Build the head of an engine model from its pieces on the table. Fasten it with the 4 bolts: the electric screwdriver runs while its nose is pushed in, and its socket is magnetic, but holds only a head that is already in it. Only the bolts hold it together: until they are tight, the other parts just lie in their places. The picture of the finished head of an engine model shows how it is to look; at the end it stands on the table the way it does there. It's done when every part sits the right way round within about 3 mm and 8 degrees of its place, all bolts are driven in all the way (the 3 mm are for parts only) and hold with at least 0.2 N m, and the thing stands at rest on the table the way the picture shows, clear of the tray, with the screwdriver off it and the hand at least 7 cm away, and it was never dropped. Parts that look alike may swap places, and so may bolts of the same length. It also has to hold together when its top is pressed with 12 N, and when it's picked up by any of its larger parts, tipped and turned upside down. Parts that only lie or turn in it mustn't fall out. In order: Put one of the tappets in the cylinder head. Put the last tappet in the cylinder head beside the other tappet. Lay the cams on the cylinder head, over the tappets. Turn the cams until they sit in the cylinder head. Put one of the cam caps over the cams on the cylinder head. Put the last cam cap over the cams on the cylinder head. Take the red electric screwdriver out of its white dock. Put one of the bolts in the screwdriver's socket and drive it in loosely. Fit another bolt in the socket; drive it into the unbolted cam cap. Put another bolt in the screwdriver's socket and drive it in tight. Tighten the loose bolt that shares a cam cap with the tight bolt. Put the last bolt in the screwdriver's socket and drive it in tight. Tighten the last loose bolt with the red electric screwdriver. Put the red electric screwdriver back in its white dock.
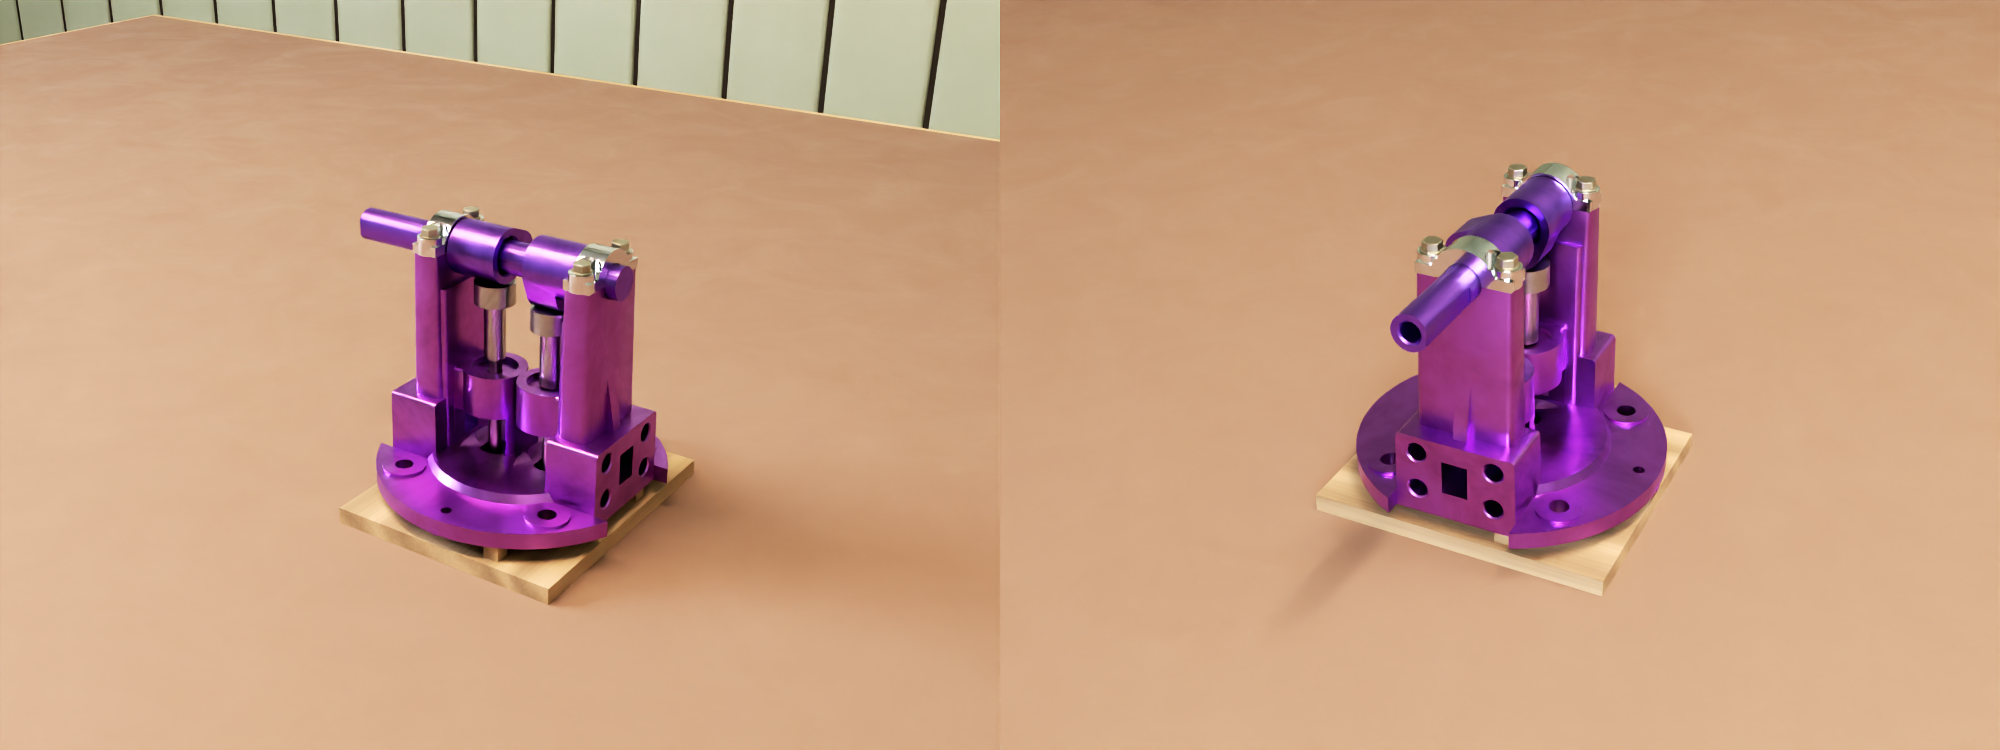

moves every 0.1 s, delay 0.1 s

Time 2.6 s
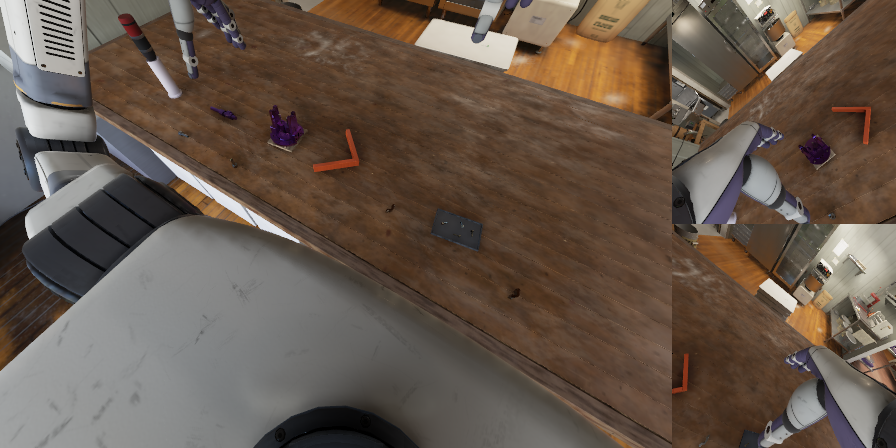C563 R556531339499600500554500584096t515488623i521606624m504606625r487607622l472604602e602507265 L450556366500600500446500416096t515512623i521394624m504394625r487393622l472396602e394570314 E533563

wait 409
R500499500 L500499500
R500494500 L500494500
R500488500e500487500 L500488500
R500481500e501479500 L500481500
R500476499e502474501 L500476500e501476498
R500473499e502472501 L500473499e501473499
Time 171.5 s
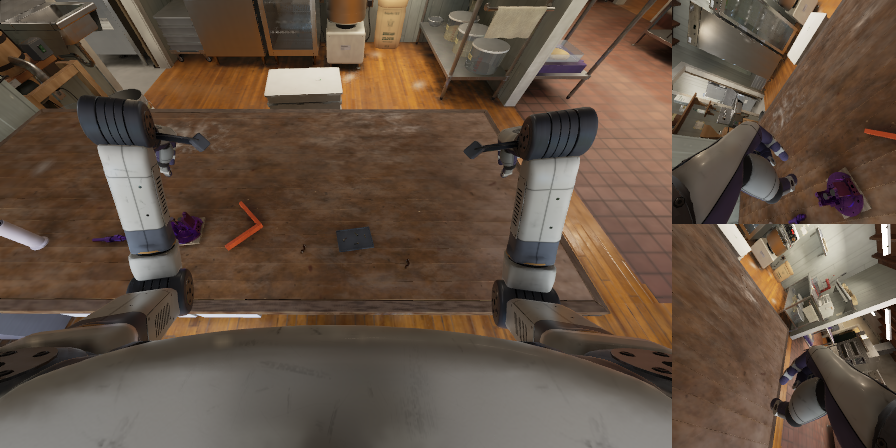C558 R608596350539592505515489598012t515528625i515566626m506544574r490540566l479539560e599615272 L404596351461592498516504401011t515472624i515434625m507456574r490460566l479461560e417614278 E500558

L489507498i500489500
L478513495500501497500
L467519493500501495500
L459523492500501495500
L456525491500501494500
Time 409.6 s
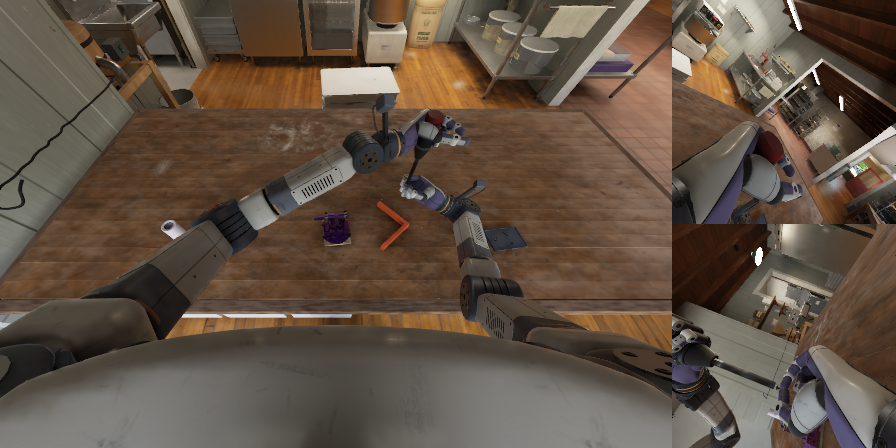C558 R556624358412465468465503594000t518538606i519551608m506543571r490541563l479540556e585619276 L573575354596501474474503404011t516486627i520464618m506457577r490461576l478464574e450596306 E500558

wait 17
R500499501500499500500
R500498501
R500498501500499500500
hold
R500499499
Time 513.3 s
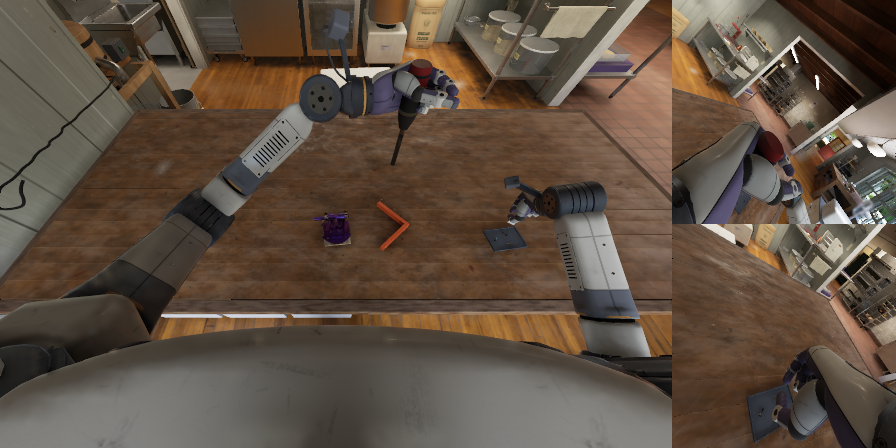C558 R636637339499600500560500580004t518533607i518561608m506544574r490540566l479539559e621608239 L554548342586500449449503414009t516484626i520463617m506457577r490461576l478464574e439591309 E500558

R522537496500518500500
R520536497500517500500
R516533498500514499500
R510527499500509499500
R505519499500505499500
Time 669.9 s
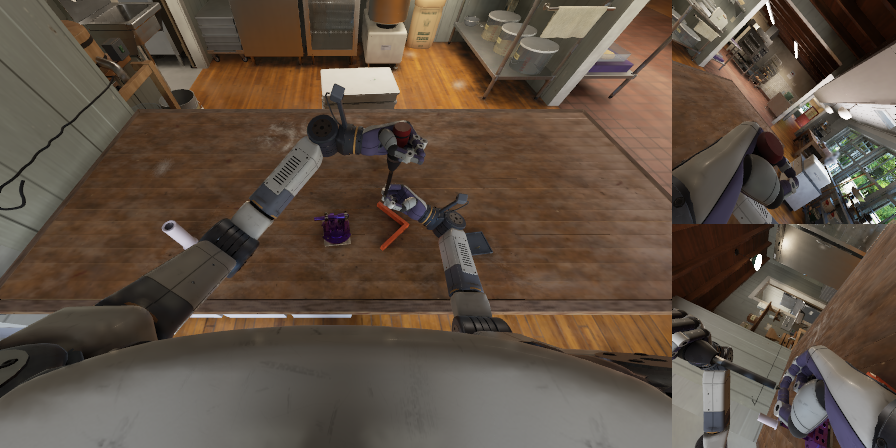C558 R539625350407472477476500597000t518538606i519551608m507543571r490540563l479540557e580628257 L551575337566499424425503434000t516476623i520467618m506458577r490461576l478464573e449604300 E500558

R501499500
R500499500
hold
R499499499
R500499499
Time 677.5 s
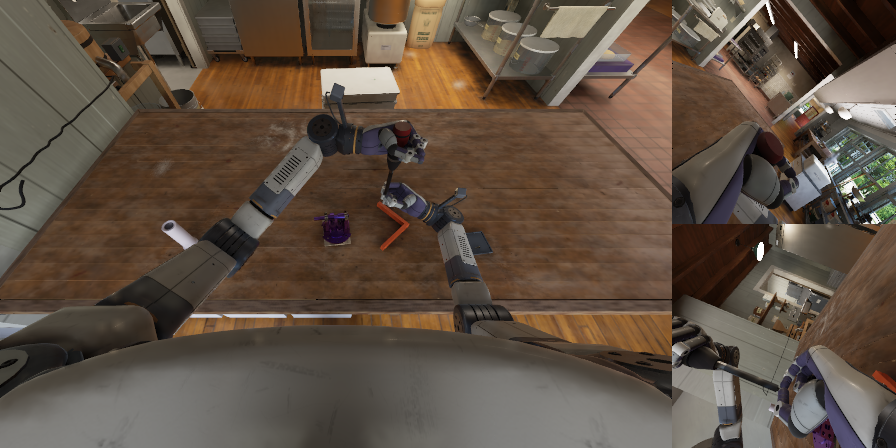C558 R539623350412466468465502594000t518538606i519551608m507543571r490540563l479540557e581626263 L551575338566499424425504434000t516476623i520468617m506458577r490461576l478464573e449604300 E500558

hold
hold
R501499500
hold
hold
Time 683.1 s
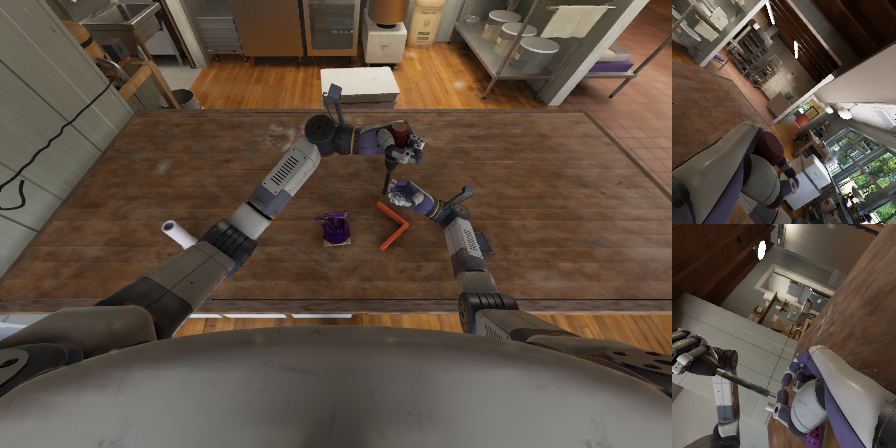C558 R547625353412469465463500593000t518537607i519556608m507543574r490540566l479540559e584623268 L548575337566499424425503434000t516477623i520468617m506458577r490461576l478464573e448604299 E500558

R490488509512492491500i500495500 L463503495500500502500
R481491507513491491500t500501500 L458507495501500502500
R477496505514490491500t499503500i500498499 L460512495
R476500504514490491500t500504500 L468517495
R476503503514491490500t500505500 L478519496500501501500
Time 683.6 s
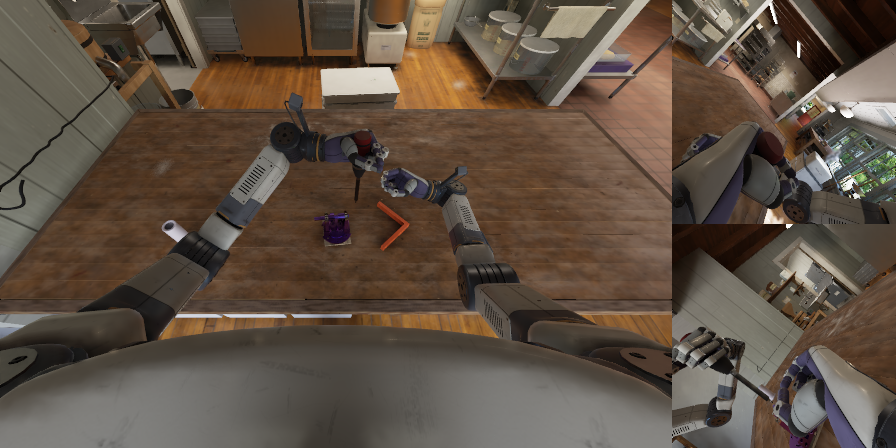C558 R541622356415490448450488585000t518539607i519552608m507543574r490540566l479540559e584615282 L531579335566500425425502434000t516477623i520468617m507458577r490461576l478464573e433608294 E500558

R476505502514491490500t501501498i501497498 L488518498
R475507501514491490500t501505496i502493496m500500498r500500498l500500499 L495514499501500501500
R476509501514491491500t501509494i502489493m500500497r500500497l500500497 L499510500
R477510500514491491500t502511494i502489493m500500497l501500497 L500505500
R477511500514491490500m500500497r500500497 L500501500
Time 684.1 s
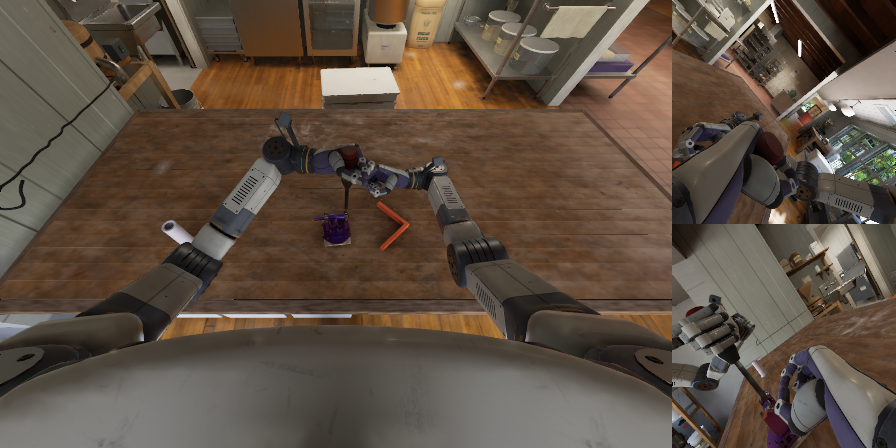C558 R527627357427522435431477569000t518540606i521551608m507543572r490540564l479540557e579608292 L524588334566501425425501434000t516477623i520468617m507458577r490461576l478464573e429611289 E500558

R478512499514491490500t502511494m500500497r500500497l501501498 L500500500
R479513499514491490500m500500497l500500498
R480514499514491491500m500500497r500500497l500500498
R480515498515491491500m500500497l500500498
R482517497514491490500m500500497r500501497l500501498
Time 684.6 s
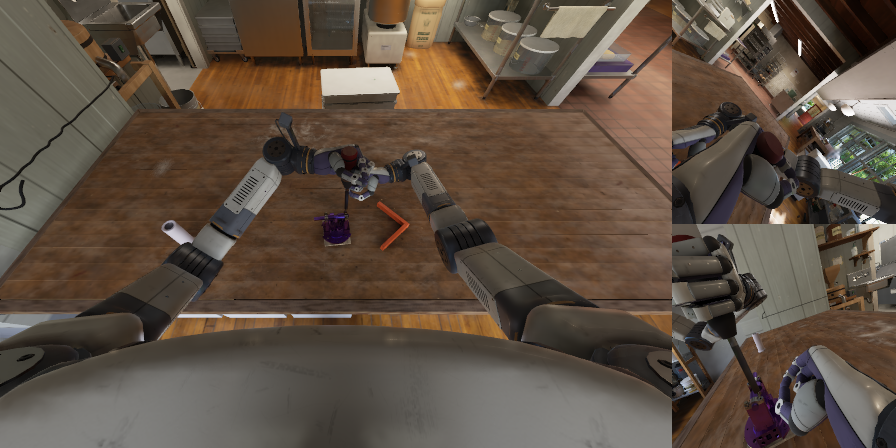C558 R516636356445551434417475549000t517541606i519550607m507543567r490540560l479540554e572603299 L524588334566501425425501434000t516477623i520468617m507458577r490461576l478464573e429611289 E500558

R483518497514491490500m500500497l500501498
R484519496514491490500r500501498
R485520496514491491500m500501498r500501498l500501499
R486520496513491491500
R489520495512492492500m500501499r499501499
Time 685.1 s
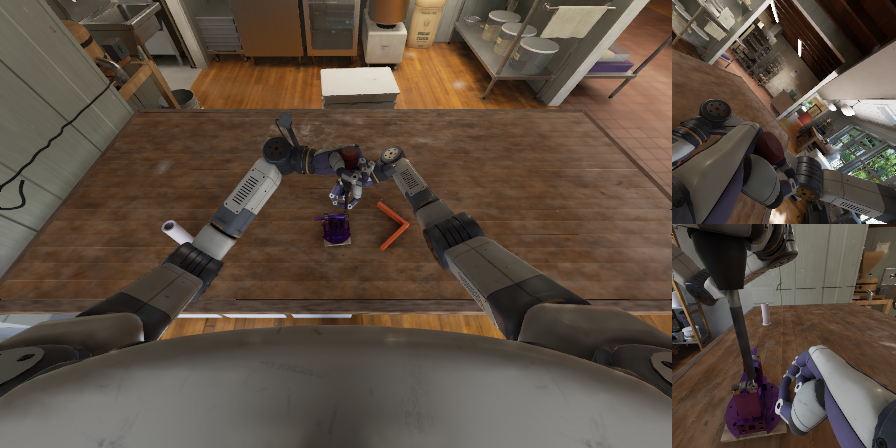C558 R508647355467575442406481528000t517541606i519550607m507544564r490542557l479541551e566601301 L524588334566501425425501434000t516477623i520468617m507458577r490461576l478464573e429611289 E500558

R491519494510494494500r499501499
R493518493506497496500
R495515493
R497511494
R498505497500499500500
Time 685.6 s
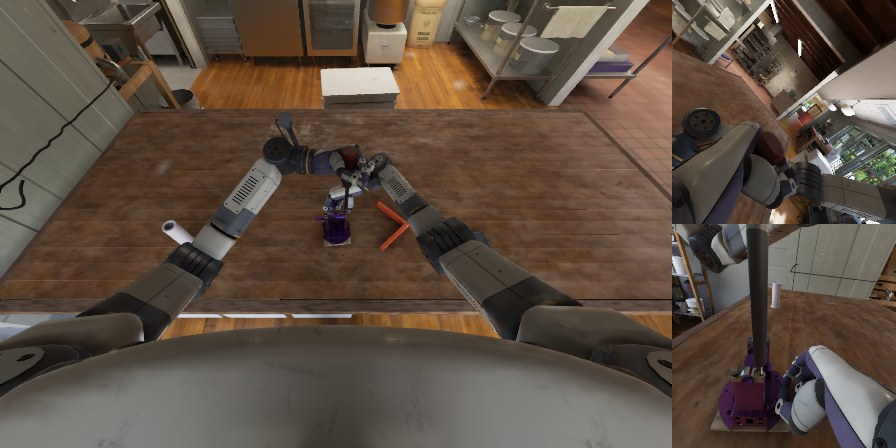C558 R505657352478584450403486519000t517541606i519550607m507545563r490542556l478542551e563603300 L524588334566501425425501434000t516477623i520468617m507458577r490461576l478464573e429611289 E500558

Rr500501500
R500500500
hold
hold
hold
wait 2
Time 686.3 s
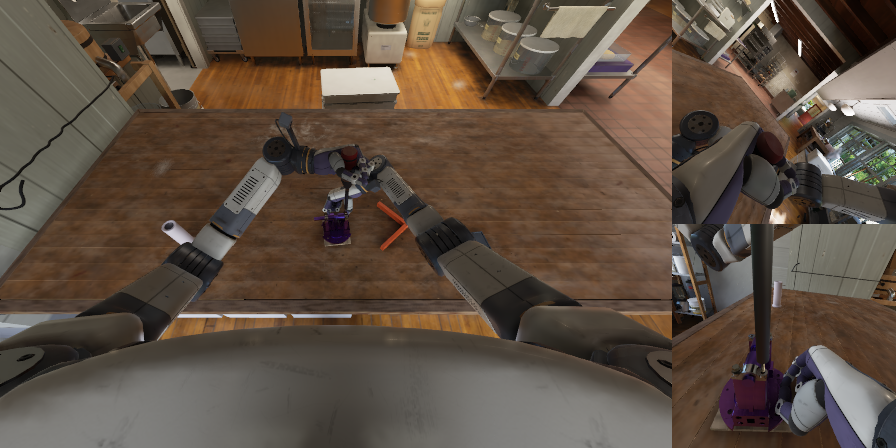C558 R504658351478584450403486518000t517541606i519550607m507545563r490543556l478542551e563604299 L524588334566501425425501434000t516477623i520468617m507458577r490461576l478464573e429611289 E500558

hold
hold
hold
R500500499
hold
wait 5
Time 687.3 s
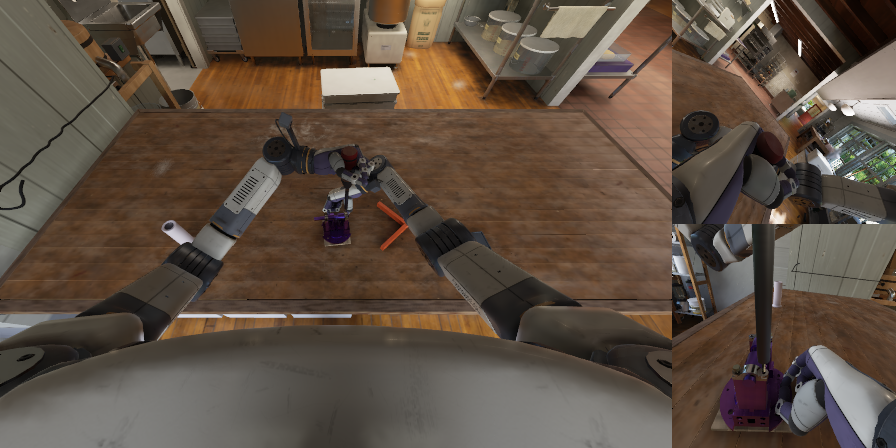C558 R504658351478584450403486518000t517541606i519550607m507545563r490543556l478542551e563604299 L524588334566501425425501434000t516477623i520468617m507458577r490461576l478464573e429611289 E500558

Lt502491499
hold
hold
hold
hold
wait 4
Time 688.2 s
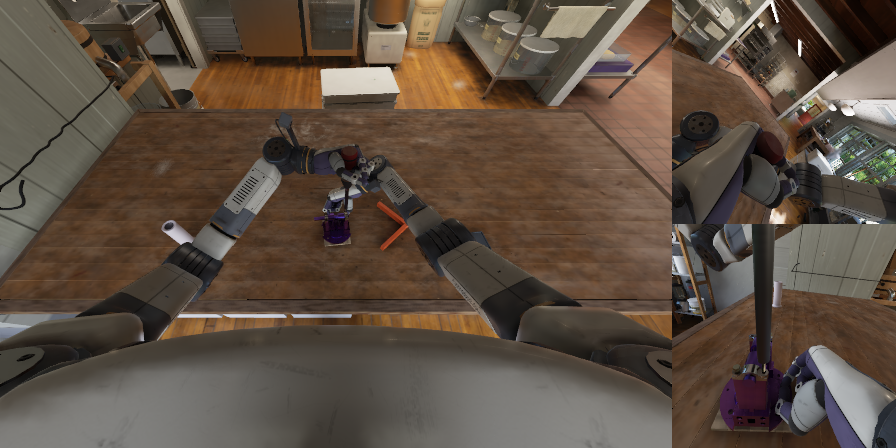C558 R504658351478584450403486518000t517541606i519550607m507545563r490543556l478542551e563604299 L524588334566501425425501434000t516477624i520468617m507458577r490461576l478464573e429611289 E500558

hold
hold
hold
hold
hold
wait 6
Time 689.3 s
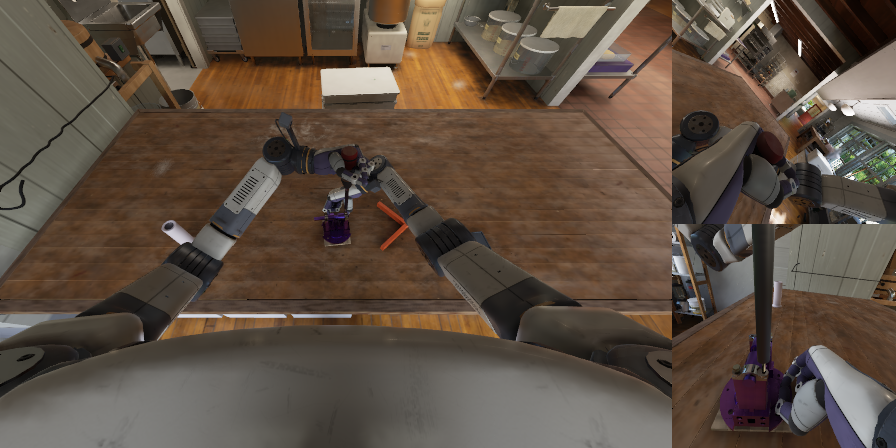C558 R504658351478584450403486518000t517541606i519550607m507545563r490543556l478542551e563604299 L524588334566501425425501434000t516477624i520468617m507458577r490461576l478464573e429611289 E500558

hold
hold
hold
hold
hold
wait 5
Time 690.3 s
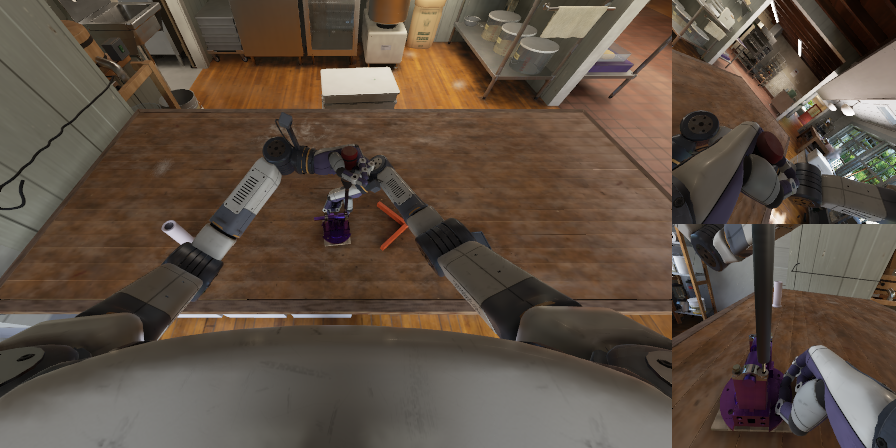C558 R504658351478584450403486518000t517541606i519550607m507545563r490543556l478542551e563604299 L524588334566501425425501434000t516477624i520468617m507458577r490461576l478464573e429611289 E500558

hold
hold
hold
hold
hold
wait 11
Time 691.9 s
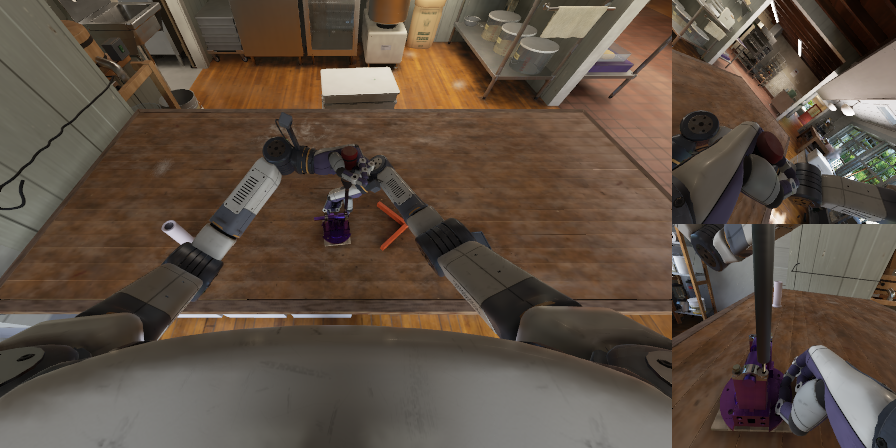C558 R504658351478584450403486518000t517541606i519550607m507545563r490543556l478542551e563604299 L524588334566501425425501434000t516477624i520468617m507458577r490461576l478464573e429611289 E500558

hold
hold
hold
hold
hold
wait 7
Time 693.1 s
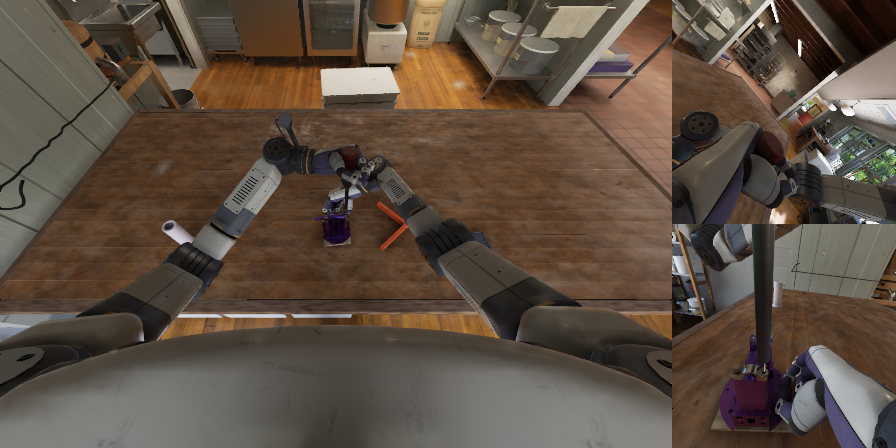C558 R504658351478584450403486518000t517541606i519550607m507545563r490543556l478542551e563604299 L524588334566501425425501434000t516477624i520468617m507458577r490461576l478464573e429611289 E500558

hold
hold
hold
hold
hold
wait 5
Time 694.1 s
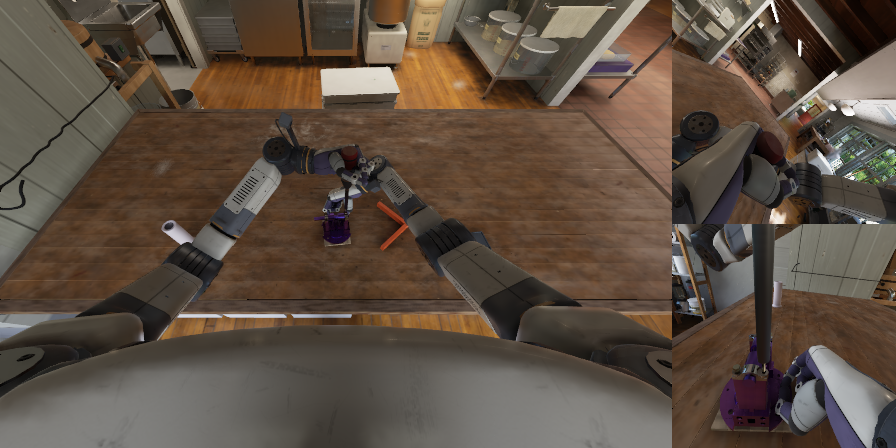C558 R504658351478584450403486518000t517541606i519550607m507545563r490543556l478542551e563604299 L524588334566501425425501434000t516477624i520468617m507458577r490461576l478464573e429611289 E500558

hold
hold
hold
hold
hold
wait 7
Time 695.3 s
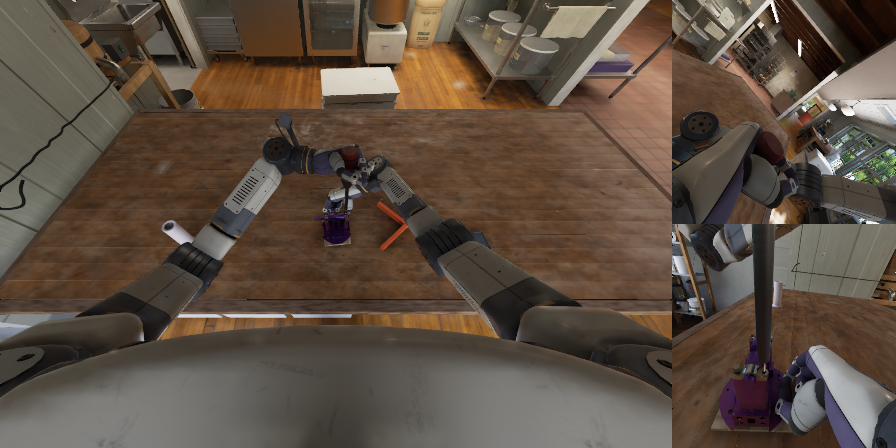C558 R504658351478584450403486518000t517541606i519550607m507545563r490543556l478542551e563604299 L524588334566501425425501434000t516477624i520468617m507458577r490461576l478464573e429611289 E500558

hold
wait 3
L499500499
L499501499
hold
hold
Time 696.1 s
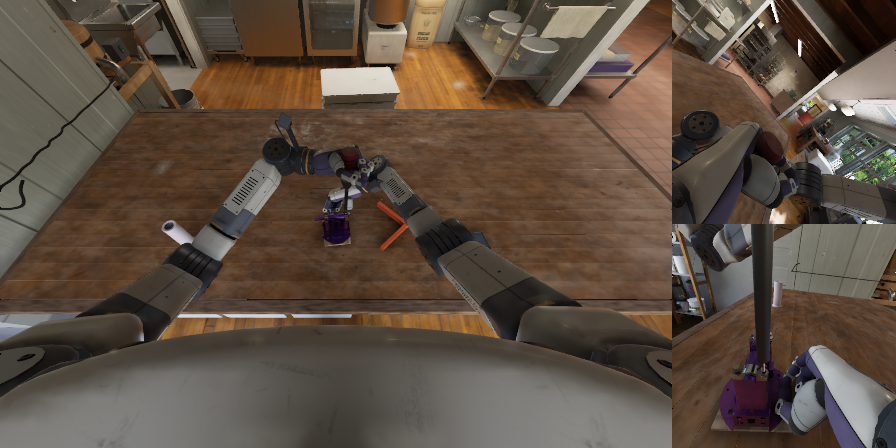C558 R504658351478584450403486518000t517541606i519550607m507545563r490543556l478542551e563604299 L524588334566501425425501434000t516477624i520468617m507458577r490461576l478464573e429611289 E500558

L500500500
L500501500
L500501500
L500501500
hold
L500501500
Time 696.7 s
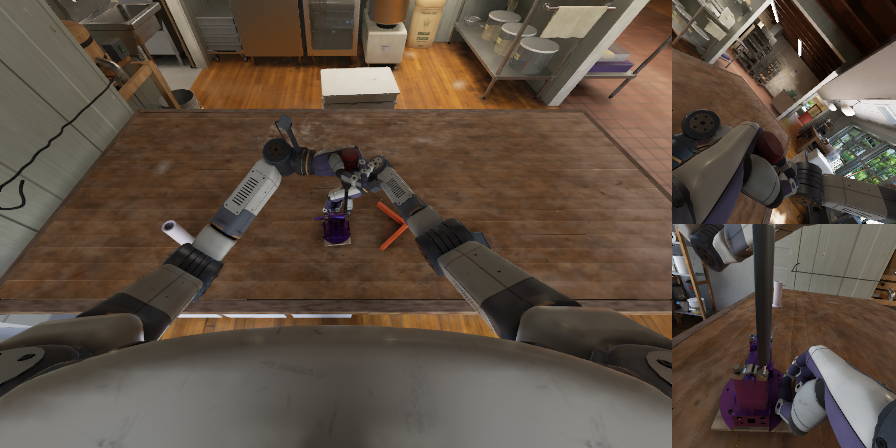C558 R504658351478584450403486518000t517541606i519550607m507545563r490543556l478542551e563604299 L524589334566501425425501434000t516477624i520468617m507458577r490461576l478464573e429611289 E500558

hold
L500501499
L500501499
L500501500
L500501500
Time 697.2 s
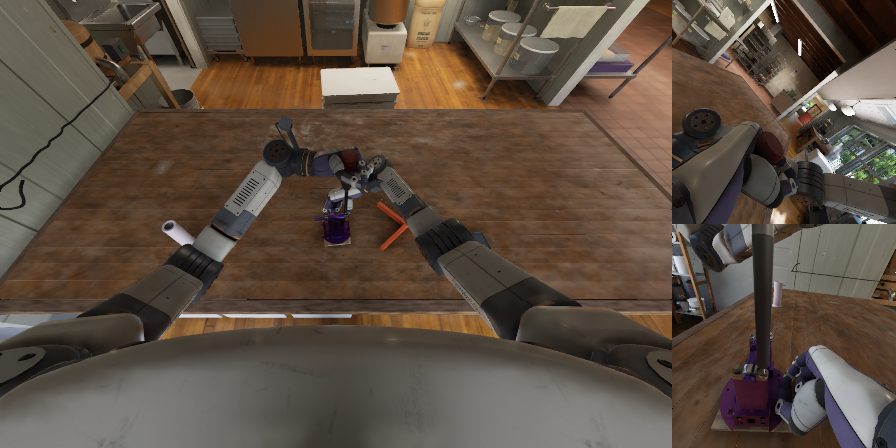C558 R504658351478584450403486518000t517541606i519550607m507545563r490543556l478542551e563604299 L524590334566501425425501434000t516477624i520468617m507458577r490461576l478464573e430612289 E500558

L500501500
L500501500
L500501500
L500501500
L500501500
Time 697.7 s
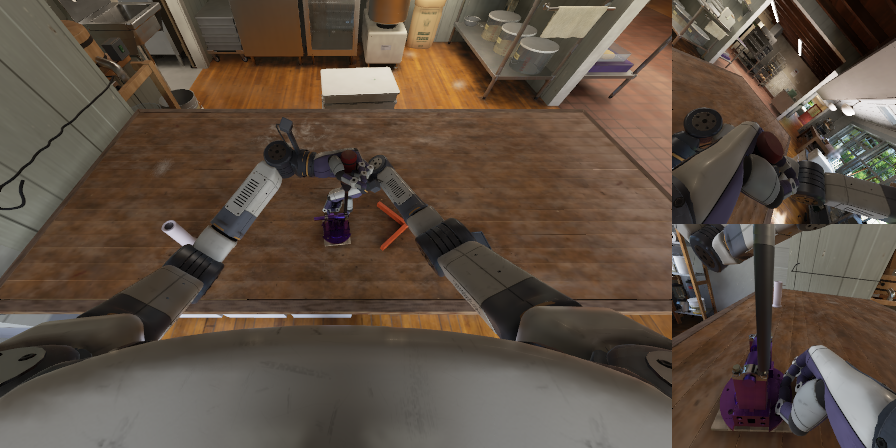C558 R504658351478584450403486518000t517541606i519550607m507545563r490543556l478542551e563604299 L524591334566501425425501434000t516477624i520468617m507458577r490461576l478464573e430612289 E500558

L500501500
L500499500
hold
hold
hold
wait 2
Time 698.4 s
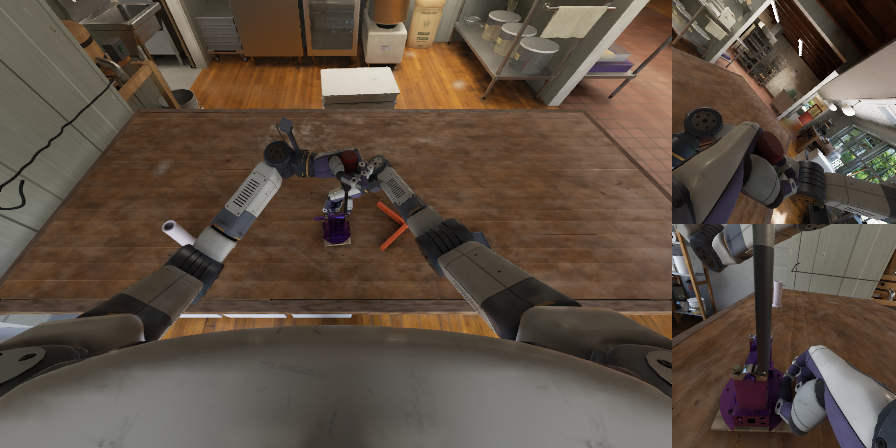C558 R504658351478584450403486518000t517541606i519550607m507545563r490543556l478542551e563604299 L524591334566501425425501434000t516477624i520468617m507458577r490461576l478464573e430612289 E500558

hold
hold
hold
hold
hold
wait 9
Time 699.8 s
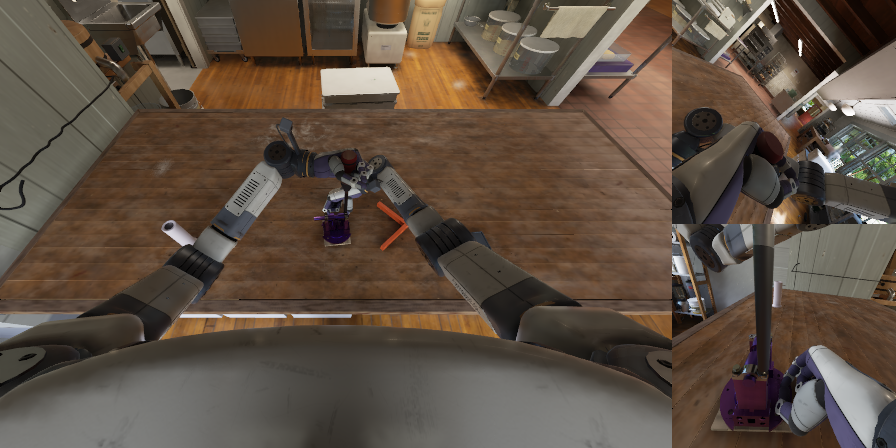C558 R504658351478584450403486518000t517541606i519550607m507545563r490543556l478542551e563604299 L524591334566501425425501434000t516477624i520468617m507458577r490461576l478464573e430612288 E500558

hold
hold
hold
hold
hold
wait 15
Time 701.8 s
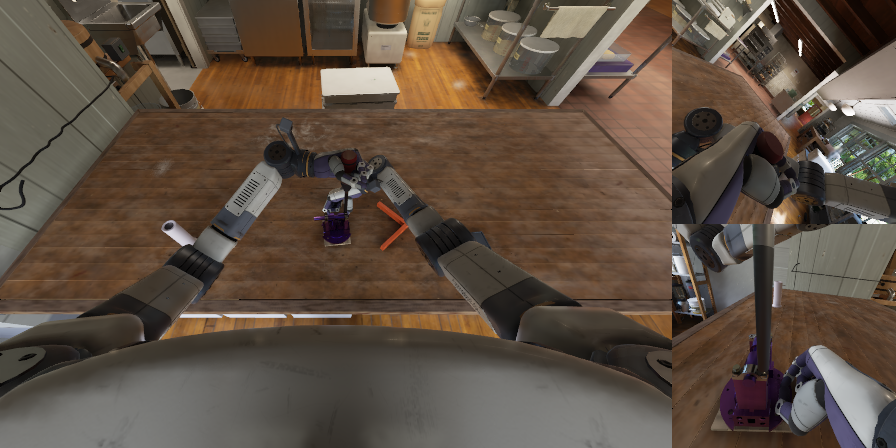C558 R504658351478584450403486518000t517541606i519550607m507545563r490543556l478542551e563604299 L524591334566501425425501434000t516477624i520468617m507458577r490461576l478464573e430612288 E500558

hold
hold
hold
hold
hold
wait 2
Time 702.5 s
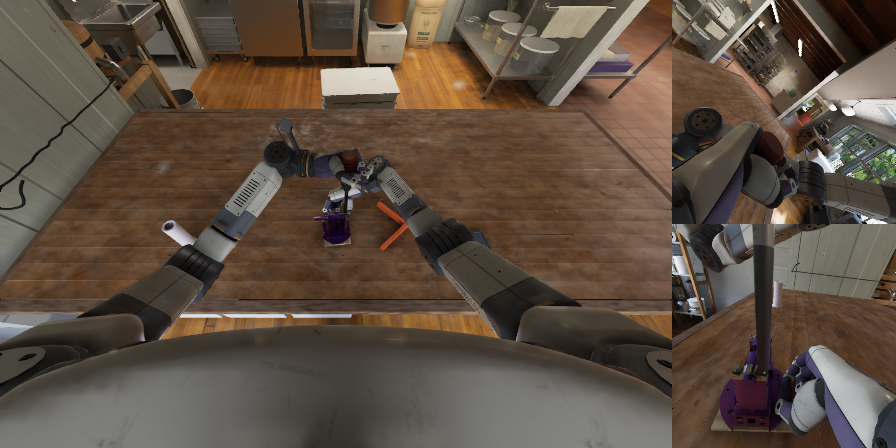C558 R504658351478584450403486518000t517541606i519550607m507545563r490543556l478542551e563604299 L524591334566501425425501434000t516477624i520468617m507458577r490461576l478464573e430612288 E500558

hold
hold
L500501500
L500504500
L500507500
L500508500
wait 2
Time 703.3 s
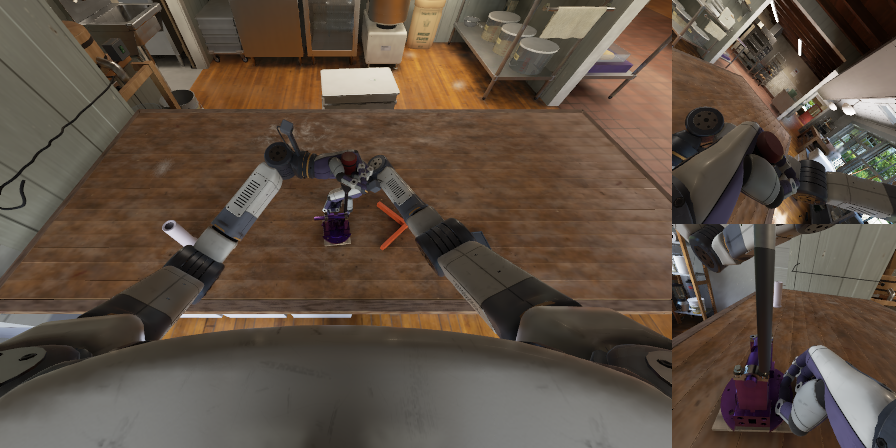C558 R504658352478584450403486518000t517541606i519550607m507545563r490543556l478542551e563604300 L524592334566501425425502434000t516477624i520468617m507458577r490461576l478464573e430612289 E500558

L499506501
hold
L499506501
L500506502
L500507502
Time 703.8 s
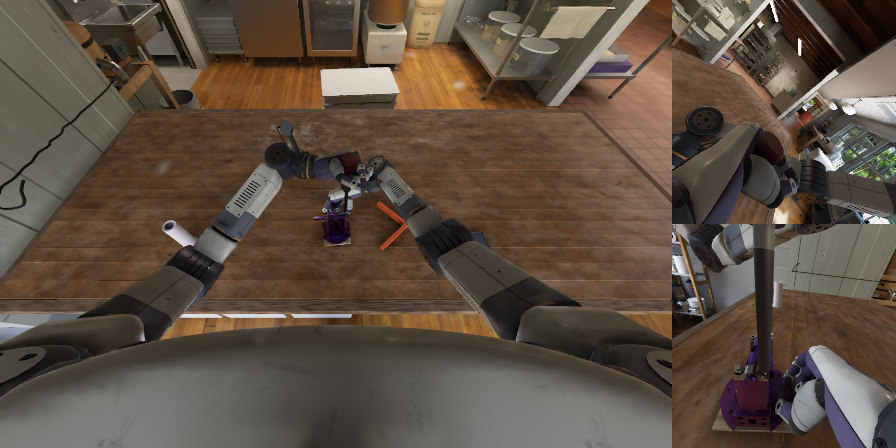C558 R504658352478584450403486518000t517541606i519550607m507545563r490543556l478542551e563604300 L524592334566502425425502434000t516477624i520468617m507458577r490461576l478464573e430612289 E500558

hold
hold
hold
hold
hold
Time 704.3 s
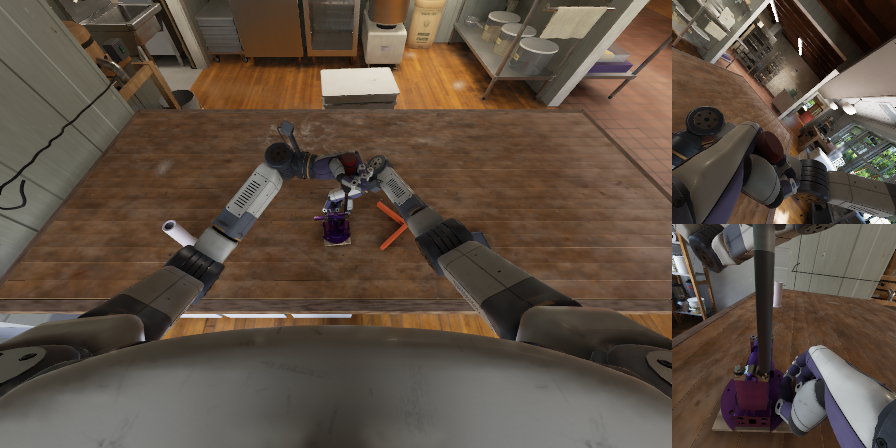C558 R504658352478584450403486518000t517541606i519550607m507545563r490543556l478542551e563604300 L524592334566502425425502434000t516477624i520468617m507458577r490461576l478464573e430612289 E500558

L499507502
hold
hold
hold
L499507502
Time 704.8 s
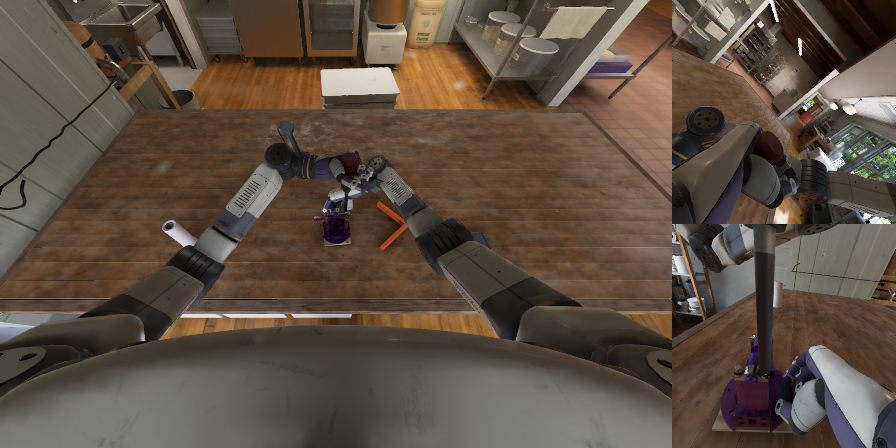C558 R504658352478584450403486518000t517541606i519550607m507545563r490543556l478542551e563604300 L524593334566502425425502434000t516477624i520468617m507458577r490461576l478464573e430612289 E500558

hold
hold
L499507502
hold
hold
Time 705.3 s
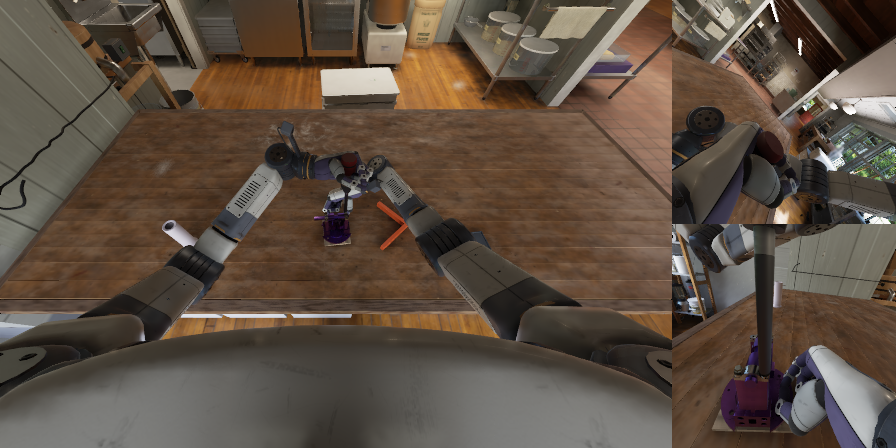C558 R504658352478584450403486518000t517541606i519550607m507545563r490543556l478542551e563604300 L524593334566502425425502434000t516477624i520468617m507458577r490461576l478464573e430612289 E500558

L499507502
hold
hold
L499507502
hold
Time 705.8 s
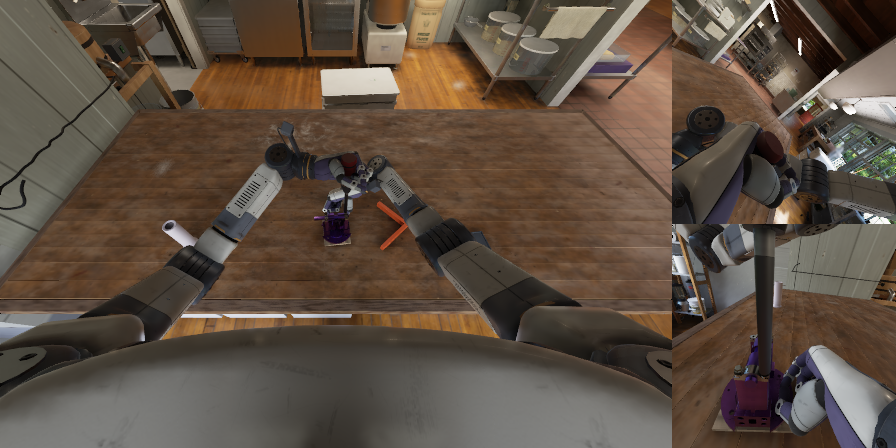C558 R504658352478584450403486518000t517541606i519550607m507545563r490543556l478542551e563604300 L524593334566502425425502434000t516477624i520468617m507458577r490461576l478464573e430612289 E500558

hold
L499507502
hold
hold
L499507502
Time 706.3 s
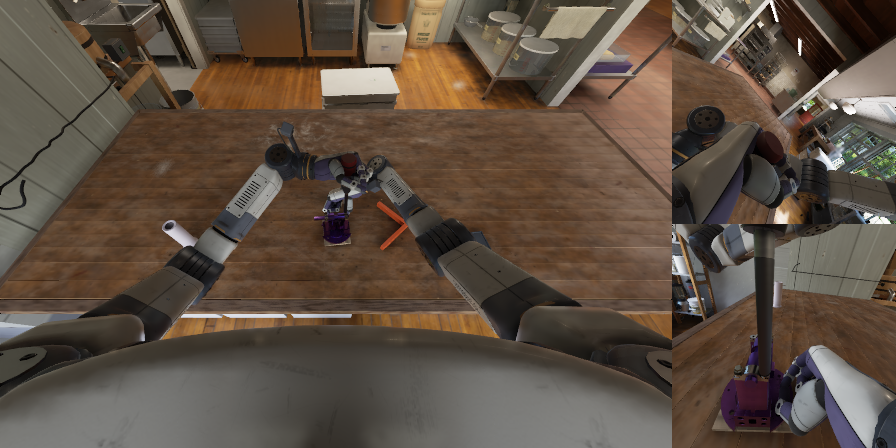C558 R504658352478584450403486518000t517541606i519550607m507545563r490543556l478542551e563604300 L524593334566502425425502434000t516477624i520468617m507458577r490461576l478464573e430612289 E500558

hold
hold
hold
L499507502
Lt501490498
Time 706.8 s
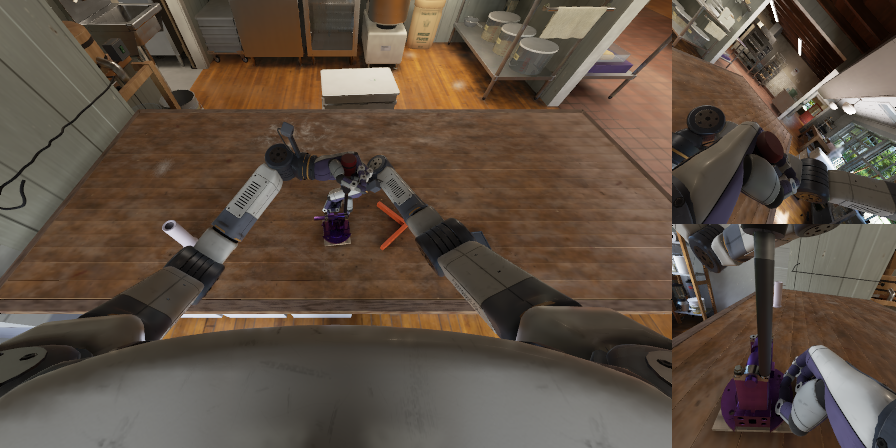C558 R504658352478584450403486518000t517541606i519550607m507545563r490543556l478542551e563604300 L524593334566502425425502434000t516477624i520468617m507458577r490461576l478464573e430612289 E500558

hold
L500507502
hold
L499507502t501491499
L499507502
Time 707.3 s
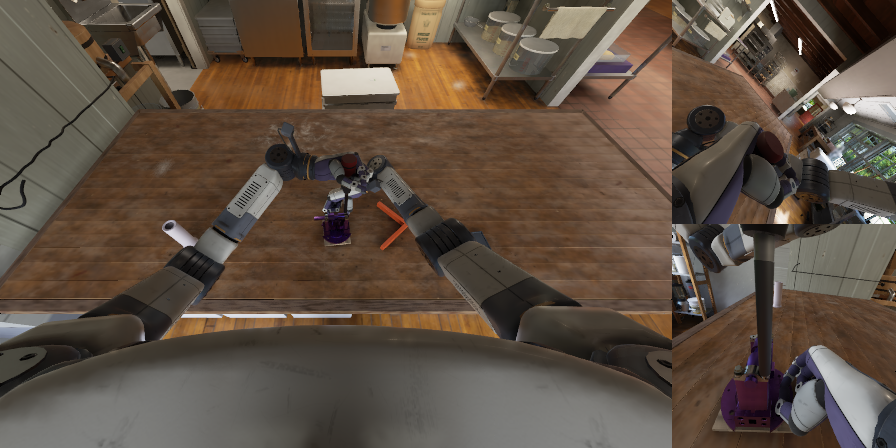C558 R504658352478584450403486518000t517541606i519550607m507545563r490543556l478542551e563604300 L524593334566502425425502434000t516476623i520468617m507458577r490461576l478464573e430612289 E500558

hold
hold
hold
L499507502
hold
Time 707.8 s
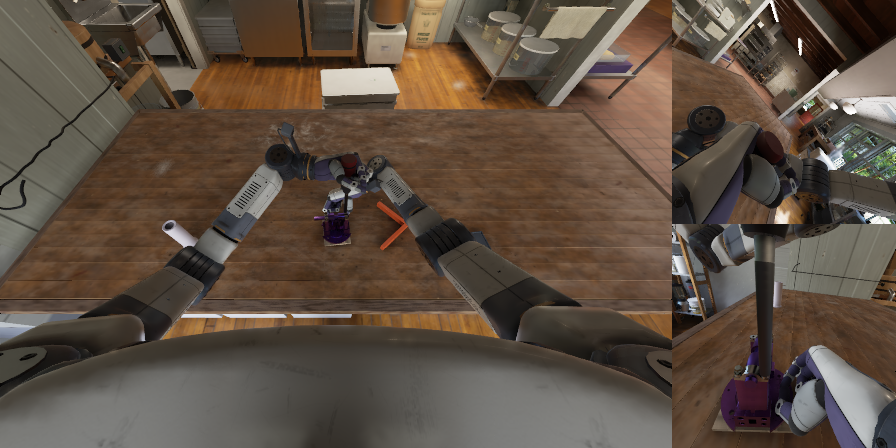C558 R504658352478584450403486518000t517541606i519550607m507545563r490543556l478542551e563604300 L524593334566502425425502434000t516477624i520468617m507458577r490461576l478464574e430612288 E500558

hold
hold
hold
hold
hold
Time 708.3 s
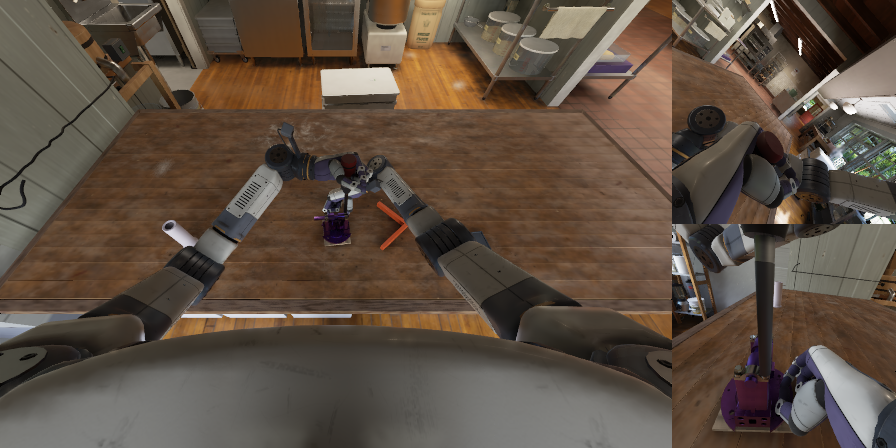C558 R504658352478584450403486518000t517541606i519550607m507545563r490543556l478542551e563604300 L524593334566502425425502434000t516477624i520468617m507458577r490461576l478464573e430612288 E500558

hold
hold
hold
hold
hold
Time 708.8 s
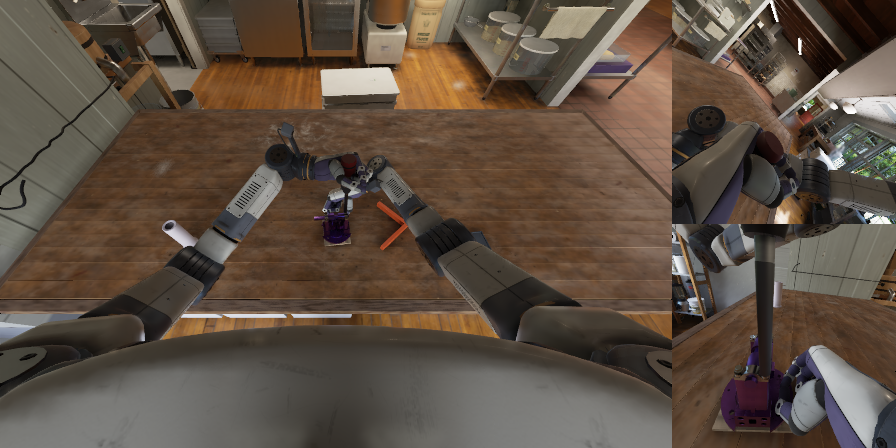C558 R504658352478584450403486518000t517541606i519550607m507545563r490543556l478542551e563604300 L524593334566502425425502434000t516477624i520468617m507458577r490461576l478464573e430612289 E500558

hold
hold
Lt502490498e547524479
R500502501
R501504501
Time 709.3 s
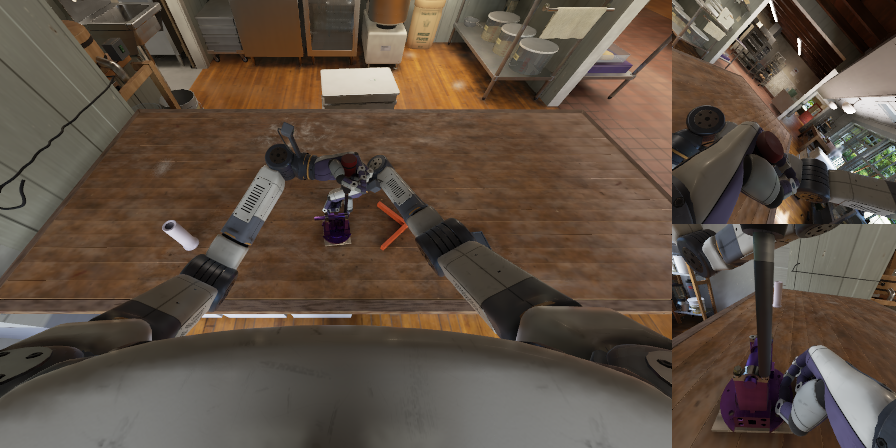C558 R504658351478584450403486518000t517541606i519550607m507545563r490543556l478542551e563604300 L524593334566501425425502434000t516477624i520468617m507458577r490461576l478464573e437616286 E500558

R500500501 L500500501500500500500e494498502
hold
L499502502500500499500
L500503501
hold
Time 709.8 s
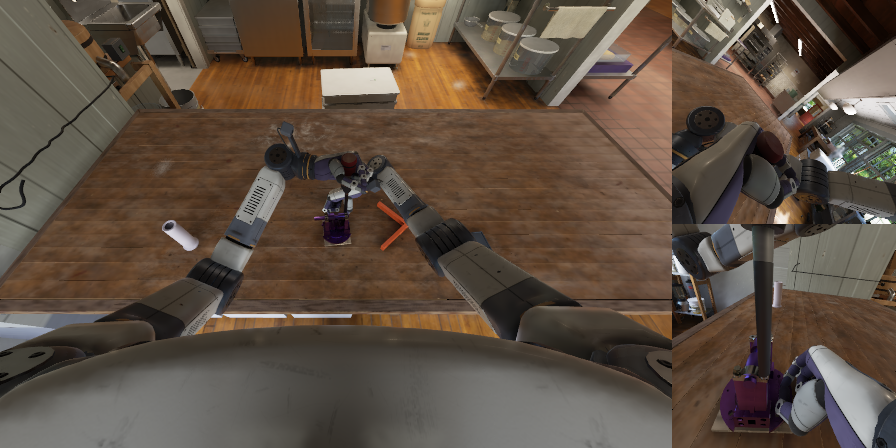C558 R504658351478584450403486518000t517541606i519550607m507545563r490543556l478542551e563604299 L524593334566502425425502434000t516476623i520468617m507458577r490461576l478464573e440618284 E500558

hold
L500502501
R500502500 L500500501e496498502
L500498501e493496504
L500495501e492496504
L500491500e493495506
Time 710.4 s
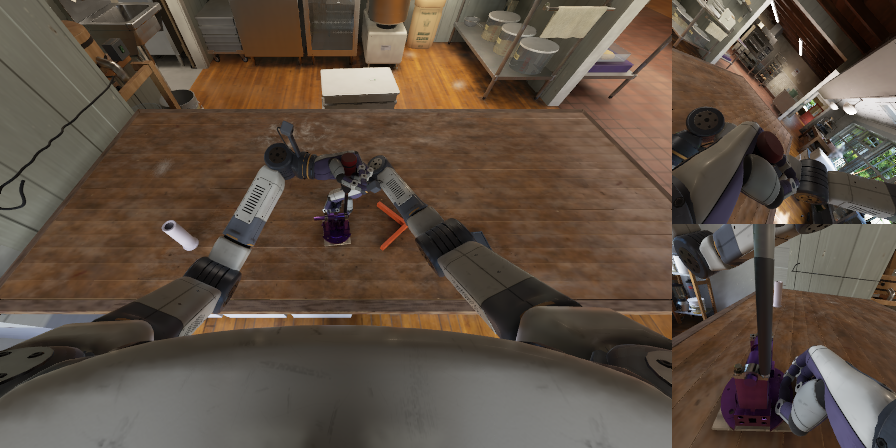C558 R504658351478584450403486518000t517541606i519550607m507545563r490543556l478542551e563604299 L524592334566502425425502434000t516476623i520468617m507458577r490461576l478464573e438617284 E500558

R500500500 L500486499e492493507
R500499500 L500486499e491493507
R500496500 L500488499e491493507
R500495500 L500491500
hold
